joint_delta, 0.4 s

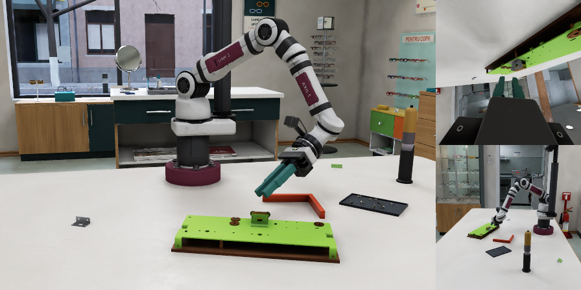R joints -40 56 94 -85 84 -42, 418 86 84, 35 -78 -51, 94 28 20, 16. Camera 1318 -231 385, -95 22 -20, 23 97 1

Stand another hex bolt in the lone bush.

R456436454732393604513
